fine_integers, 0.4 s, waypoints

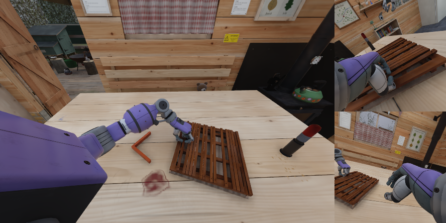R 471 -273 231, 20 52 -83, 82 37 43, 22, tips 15 28 124, 23 65 125, 7 65 125, -10 40 66. L 502 203 36, -6 -23 -97, -33 92 -19, 0, tips 19 -36 106, 19 -57 107, 7 -45 63, -10 -43 55. Base. Head 38 38. Camera 169 53 515, 62 49 -62, 62 -79 0
47072,-27288,23109,-14631,-25235,-8838,2182,1502,2835,12409,2326,6514,12529,664,6519,12522,-982,4047,6596,50243,20280,3550,5036,-29855,3268,24,1909,-3565,10624,1950,-5710,10709,664,-4468,6274,-1023,-4302,5542,0,0,0,6646,6644

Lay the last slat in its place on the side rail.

47064,-27288,23110,-14630,-25234,-8839,2164,1508,2821,12410,2324,6518,12528,662,6492,12474,-981,4047,6605,50274,20309,4087,5031,-29858,3272,0,1922,-4254,10322,2046,-4949,10213,665,-4470,6265,-1021,-4286,5559,0,0,0,6641,6644
